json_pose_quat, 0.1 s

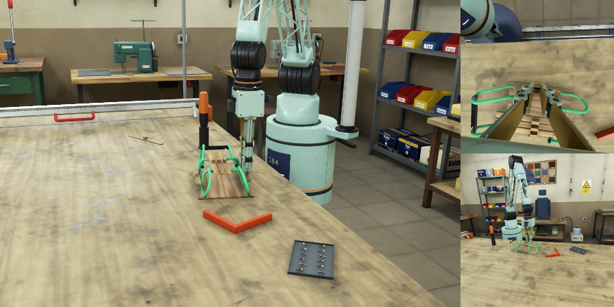R 504 201 67, -1 0 -100, 54 84 -1, 17. Base. Camera 1497 1235 547, -64 -71 -30, -75 66 1
{"arm": {"position": [0.504, 0.201, 0.067], "rotation": [0.004, -0.283, -0.959, 0.003], "gripper": 0.017}, "base": [0.000, 0.000, 0.000]}

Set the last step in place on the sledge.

{"arm": {"position": [0.505, 0.204, 0.061], "rotation": [0.003, -0.283, -0.959, 0.003], "gripper": 0.010}}
